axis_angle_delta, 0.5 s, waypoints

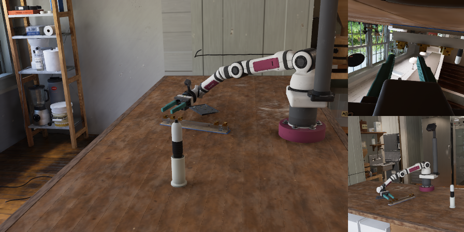R 547 -95 60, 43 89 -12, -90 43 -2, 40. Camera 206 1356 516, 20 -93 -31, -98 -20 -4

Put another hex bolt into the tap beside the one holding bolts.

position: -0.8 -0.2 2.8; rotation: -0.77 0.57 0.30 6.8; gripper: 1.8
